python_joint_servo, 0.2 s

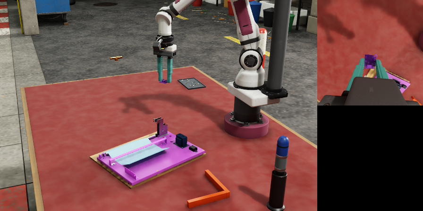R joints 34 11 118 -17 60 88, 266 -185 945, 1 -1 -100, -67 74 -1, 27. Camera 795 1218 1456, -31 -87 -38, -94 34 -2
arm.servo_j([0.596, 0.184, 2.061, -0.292, 1.043, 1.538])
arm.gripper.move(0.027)

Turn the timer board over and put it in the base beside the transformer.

arm.servo_j([0.482, 0.089, 2.081, -0.313, 1.147, 1.385])
arm.gripper.move(0.000)
